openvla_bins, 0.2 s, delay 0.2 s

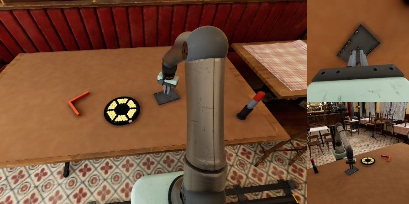R 82 -64 841, 0 64 77, -91 -32 26, 11. Base. Camera 652, 0 -64 -77

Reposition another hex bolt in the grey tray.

128 127 126 128 158 164 25 128 128 128
